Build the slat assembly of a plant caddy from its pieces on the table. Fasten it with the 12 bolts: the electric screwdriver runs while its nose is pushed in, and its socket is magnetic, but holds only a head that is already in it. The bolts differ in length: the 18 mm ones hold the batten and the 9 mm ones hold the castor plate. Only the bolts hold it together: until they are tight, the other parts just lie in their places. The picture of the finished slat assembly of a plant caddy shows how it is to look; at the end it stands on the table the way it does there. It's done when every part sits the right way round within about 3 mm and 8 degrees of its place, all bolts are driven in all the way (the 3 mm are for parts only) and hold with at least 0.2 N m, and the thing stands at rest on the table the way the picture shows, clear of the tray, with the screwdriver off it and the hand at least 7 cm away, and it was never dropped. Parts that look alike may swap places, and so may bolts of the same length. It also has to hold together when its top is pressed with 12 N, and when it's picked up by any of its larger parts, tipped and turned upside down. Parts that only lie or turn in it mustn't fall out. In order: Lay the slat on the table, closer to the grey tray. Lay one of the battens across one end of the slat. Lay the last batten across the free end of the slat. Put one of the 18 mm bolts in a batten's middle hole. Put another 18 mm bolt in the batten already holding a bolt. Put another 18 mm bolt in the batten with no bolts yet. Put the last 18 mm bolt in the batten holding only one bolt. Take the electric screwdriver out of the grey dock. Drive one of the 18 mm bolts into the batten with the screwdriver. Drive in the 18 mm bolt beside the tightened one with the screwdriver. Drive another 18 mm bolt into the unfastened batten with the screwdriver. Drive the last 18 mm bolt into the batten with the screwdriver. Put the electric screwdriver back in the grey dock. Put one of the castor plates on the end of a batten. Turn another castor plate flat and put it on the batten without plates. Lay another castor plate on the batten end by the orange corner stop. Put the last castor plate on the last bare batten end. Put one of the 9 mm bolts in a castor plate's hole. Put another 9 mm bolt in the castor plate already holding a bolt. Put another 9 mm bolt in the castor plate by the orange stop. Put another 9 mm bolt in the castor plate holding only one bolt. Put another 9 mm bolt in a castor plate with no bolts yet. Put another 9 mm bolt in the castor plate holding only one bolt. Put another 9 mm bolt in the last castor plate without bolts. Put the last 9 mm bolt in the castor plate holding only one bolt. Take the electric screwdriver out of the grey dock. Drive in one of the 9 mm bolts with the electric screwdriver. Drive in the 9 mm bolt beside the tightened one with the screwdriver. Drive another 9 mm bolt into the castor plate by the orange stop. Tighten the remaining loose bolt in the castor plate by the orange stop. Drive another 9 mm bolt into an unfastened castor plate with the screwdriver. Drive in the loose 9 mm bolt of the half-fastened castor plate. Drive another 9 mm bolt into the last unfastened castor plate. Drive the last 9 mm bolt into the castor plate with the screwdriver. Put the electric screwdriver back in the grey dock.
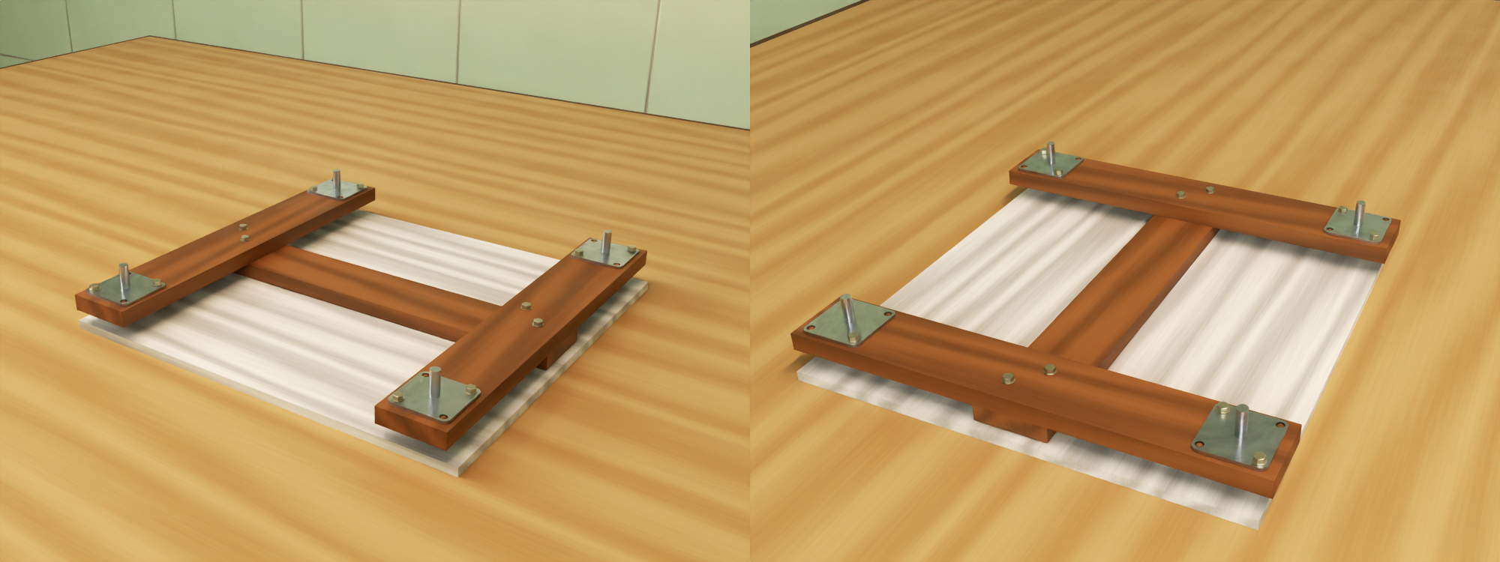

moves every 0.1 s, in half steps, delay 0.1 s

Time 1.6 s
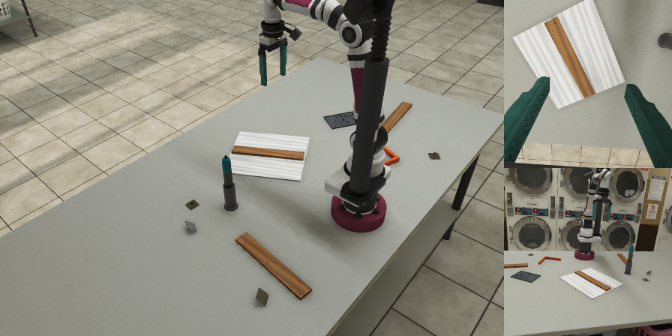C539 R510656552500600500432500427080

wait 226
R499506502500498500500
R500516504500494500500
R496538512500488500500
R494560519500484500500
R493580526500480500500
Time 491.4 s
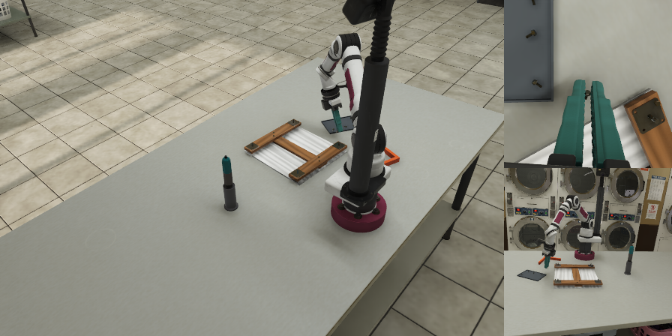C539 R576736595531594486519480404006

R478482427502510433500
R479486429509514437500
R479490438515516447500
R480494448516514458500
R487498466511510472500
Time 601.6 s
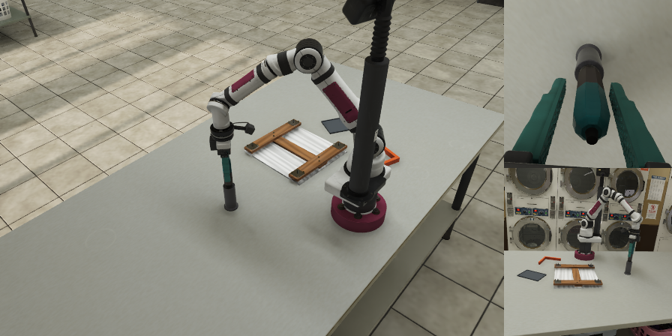C539 R471715504501600500504500400046

R501532498
R500514500
R498504499
hold
R500500500500500500460
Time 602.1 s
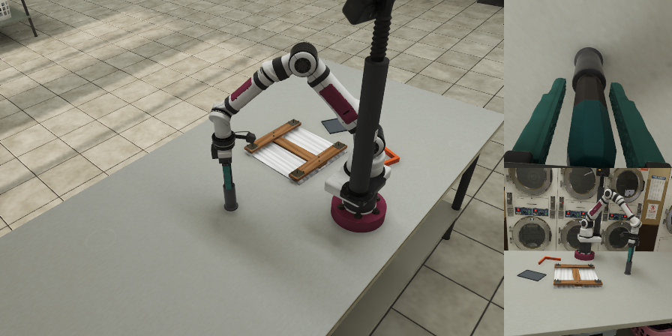C539 R471721504500600500504500400046

R502500501500500500460
R500500500500500500460
R500500500500500500463
hold
hold
hold
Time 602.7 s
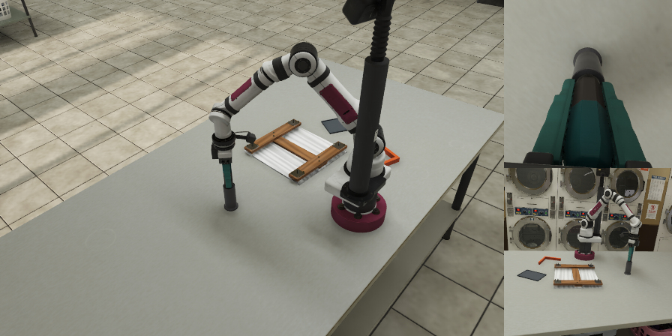C539 R471721504500600500504500400027

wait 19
R499496502
R499490502
R499468502
R499440502
R499416502
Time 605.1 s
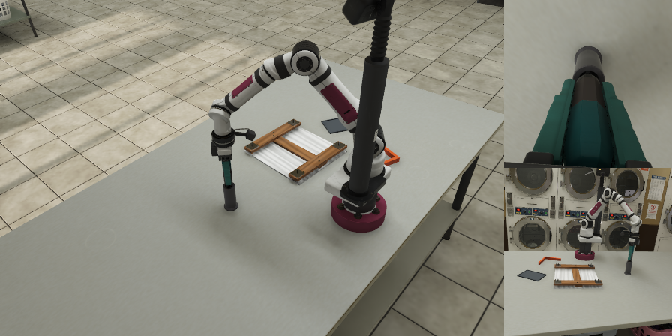C539 R471716504500600500504500400027

R499404502
R498408499
R499420497
R504446500
R511472508500502500500
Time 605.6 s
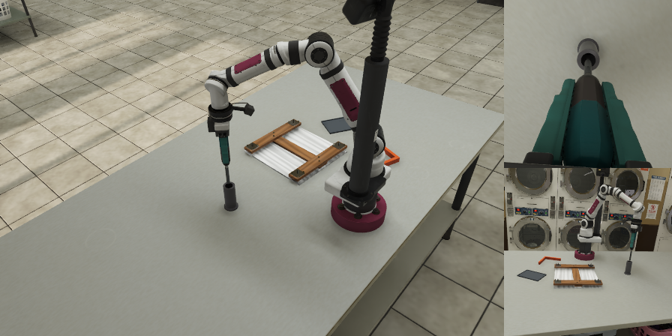C539 R471695504500600500504500400027

R527492521500508500500
R548502537500514500500
R565508551500520500500
R577510560501524498500
R585514562501528498500
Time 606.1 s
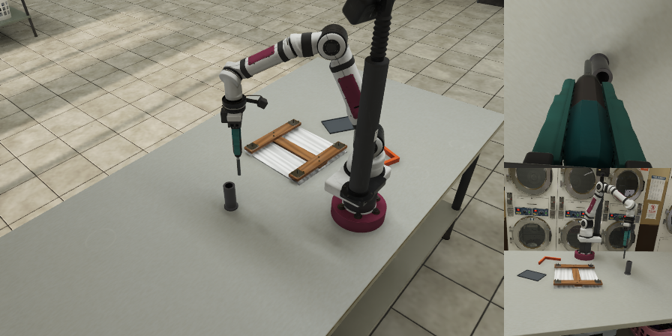C539 R482694513499600499493499400027

R587518561501528498500
R591524559501530498500
R590530556502530496500
R590534551502530496500
R588536548502532496500
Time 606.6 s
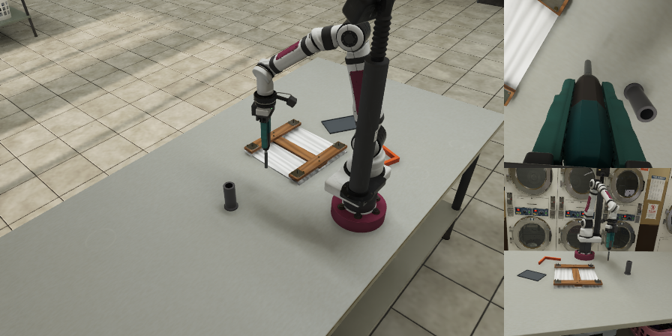C539 R504701527499600499468499405027

R581536539501530498500
R571534532501526498500
R552526521501520498500
R532514513502512496500
R512504507
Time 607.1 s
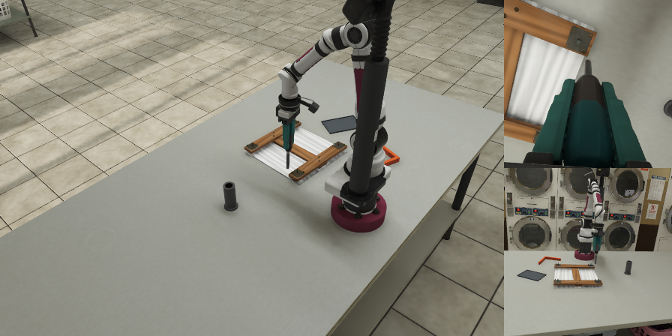C539 R522709536499600499448499415027

R504500502
hold
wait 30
R502500501
R503504499
R506512497
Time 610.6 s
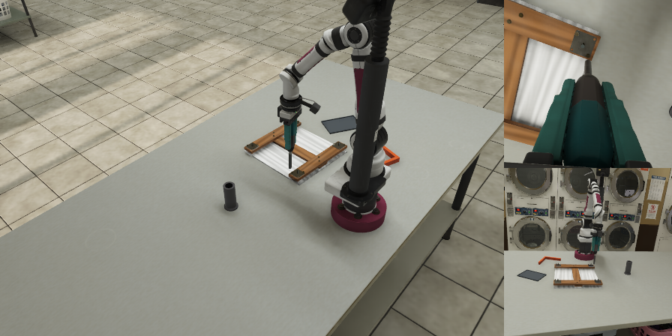C539 R523709536500600500447500415027

R507516495
R507516495
R504510497
R503506499
R500504500
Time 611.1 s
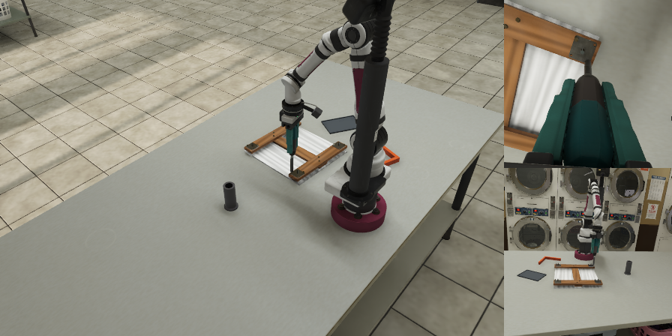C539 R524713535500600500447500415027

R500506500
R500508500
R500508500
R500508500
R501508498
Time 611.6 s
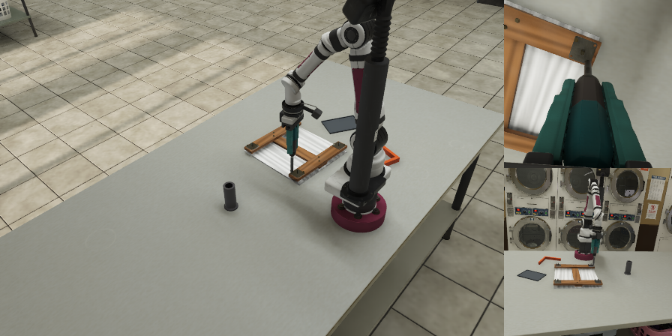C539 R524714535500600500447500415027

R501508498
R501510498
hold
hold
R500506500
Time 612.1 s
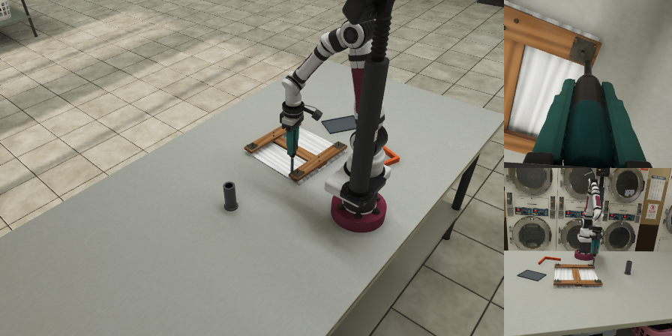C539 R524715535500600501447500415027

hold
hold
R500506500
hold
R500508500
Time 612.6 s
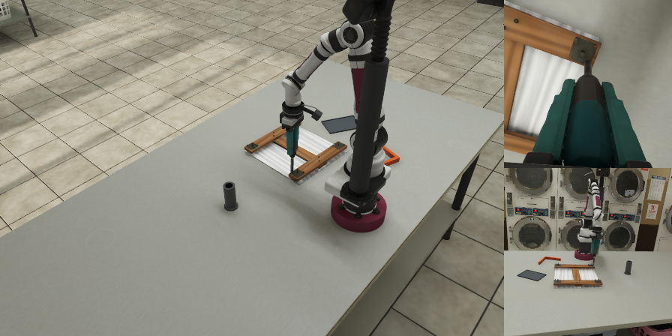C539 R524715535500600500447500415027

hold
hold
hold
hold
hold
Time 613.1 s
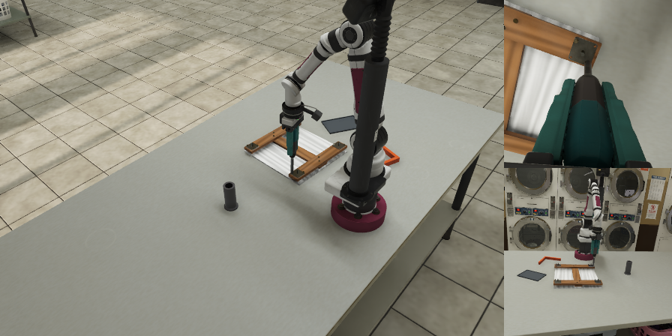C539 R524715535500600500447500415027

R500506500
hold
R500508500
hold
hold
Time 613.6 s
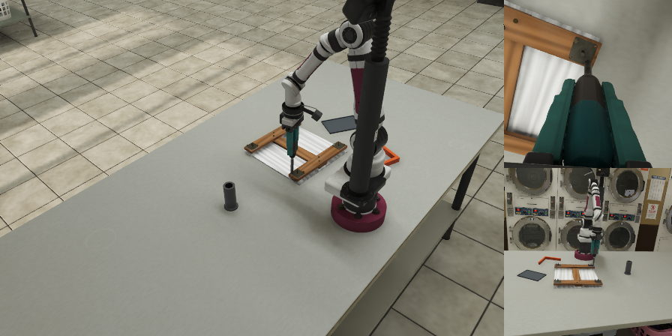C539 R524716535500600500447500415027

hold
hold
hold
R502508501
hold
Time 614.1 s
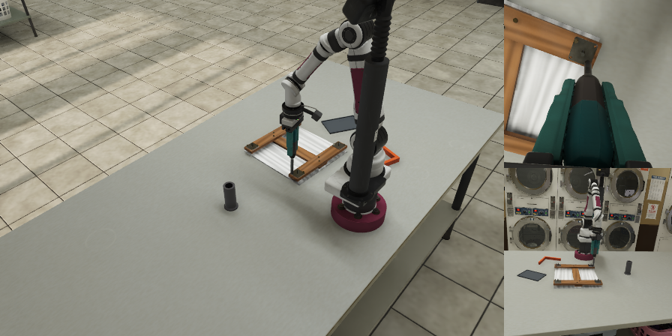C539 R524716535500600500447500415027

hold
R500508500
hold
hold
hold
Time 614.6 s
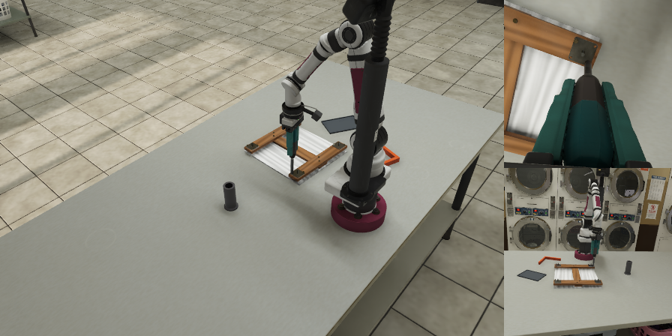C539 R524716535500600500447500415027

hold
hold
hold
hold
hold
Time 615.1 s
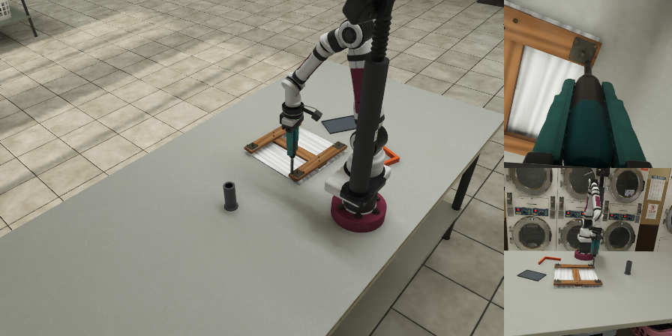C539 R524716535500600500447500415027

hold
R500504500
R500500500
R502498501499500502500
R503498504495500504500
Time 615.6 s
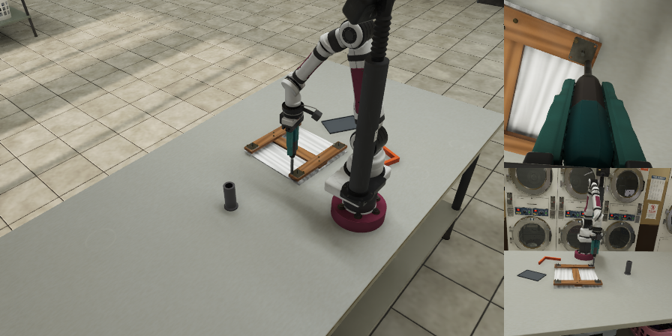C539 R524715535500600500447500415027

R506498506493500505500
R505500507490500506500
R507500508489502508500
R506500510486502508500
R507502513486500508500
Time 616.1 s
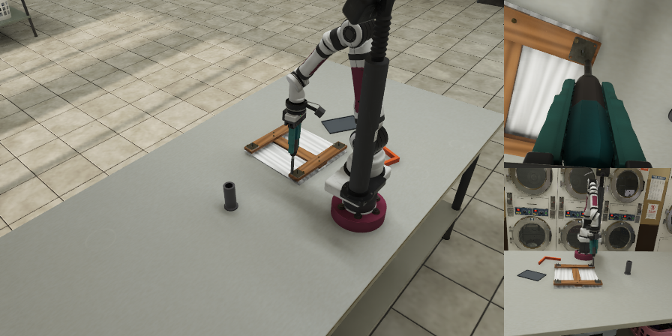C539 R526715537495600493447491416027

R507502513486500508500
R508502514486500508500
R508502514487500507500
R507502513487500507500
R507502513489500508500
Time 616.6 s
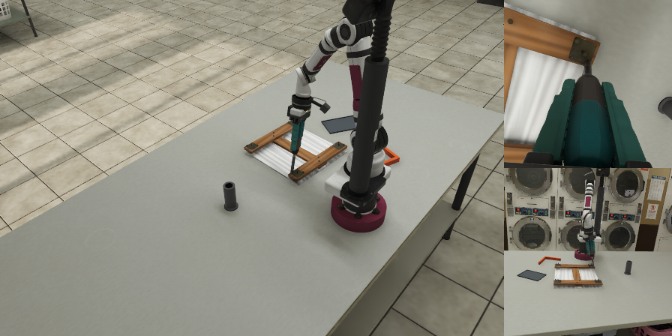C539 R527715540486597479449475418027

R508502511489500508500
R508504511489502508500
R508504511489500508500
R506504510490500506500
R505502507494500503500
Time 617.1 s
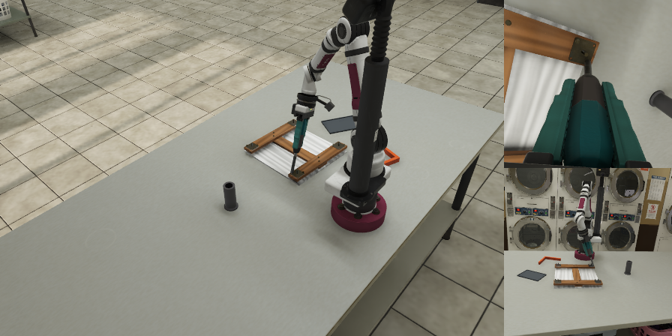C539 R529716543479592468451461422027

hold
R501498503500500500500
R501496503
R502492501
R500490500
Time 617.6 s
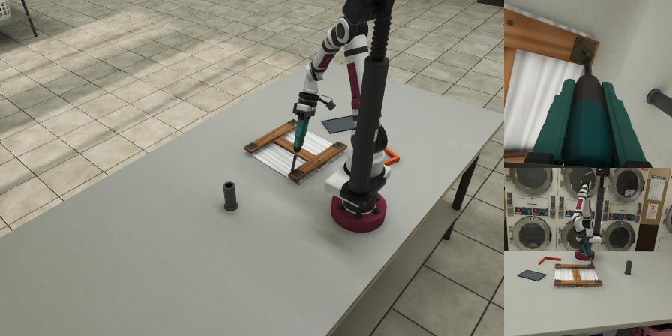C539 R530716544477591465452458423027

R500490500
R500488500
R501480498502504496500
R501472494507508490500
R505466487516510484500
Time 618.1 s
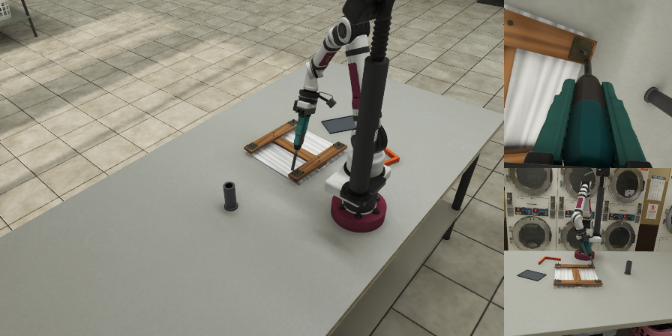C539 R530713544478591466451459423027

R508466481520512479500
R508476477527512476500
R507492474531510476500
R506510476528504481500
R507514483523500487500
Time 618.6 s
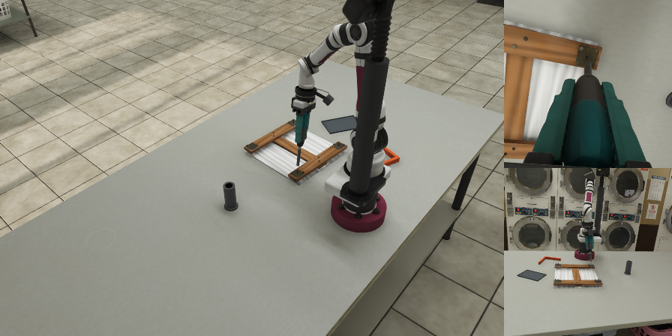C539 R532707539493599488438486423027

R506510489515498492500
R501504494
R499502497
R500500500500500500500
hold
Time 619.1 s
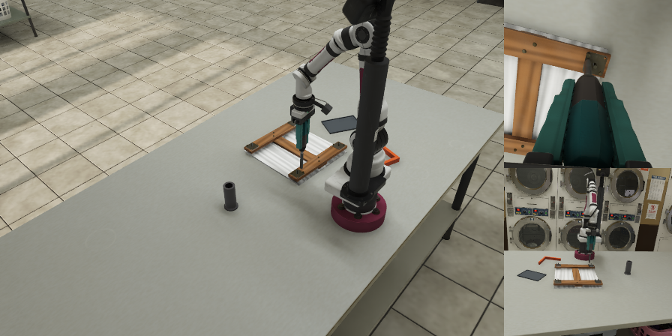C539 R532710536500600499438500422027

hold
hold
hold
hold
hold
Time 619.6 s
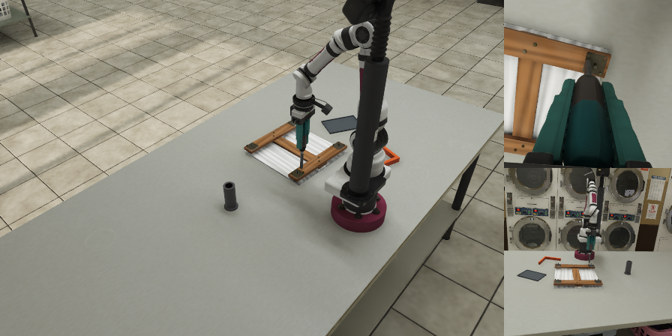C539 R533710536500600500438500422027

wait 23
R501500498
R504504497
R506510497
R507514495
R506514497
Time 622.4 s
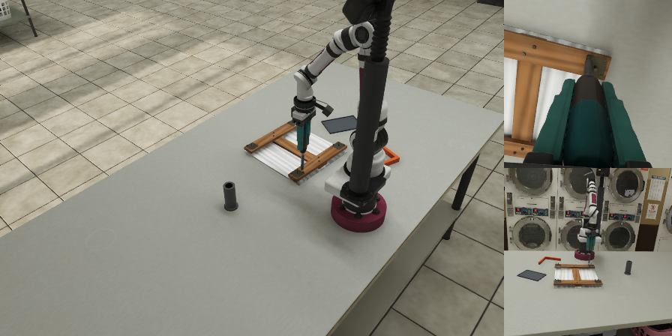C539 R533711536500600500438500422027

R503512499
R503508499
R501506498
R501508498
R499508497
